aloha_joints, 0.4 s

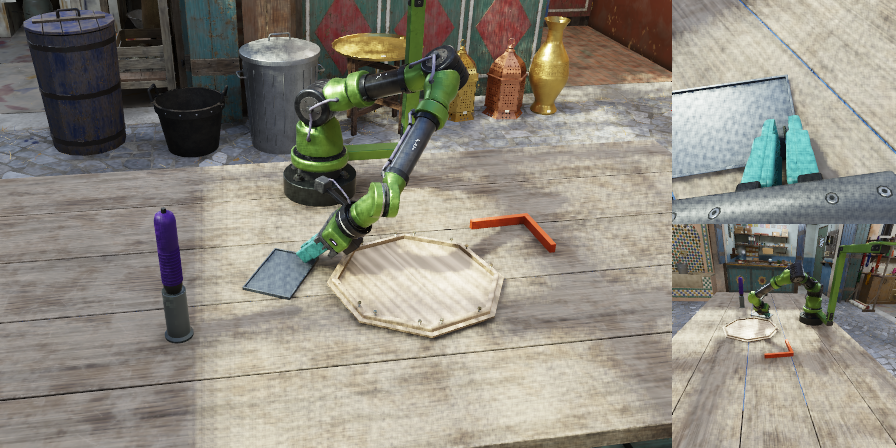R joints -55 65 -62 110 -140 -74 123, 303 -67 783, -42 -58 -70, -86 50 10, 12. Camera 1481 -205 1527, -86 14 -50, 16 99 1
[-0.963, 1.127, -1.081, 1.924, -2.447, -1.298, 2.147, 0.12]

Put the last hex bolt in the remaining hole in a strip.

[-0.960, 1.127, -1.079, 1.924, -2.445, -1.294, 2.141, 0.00]
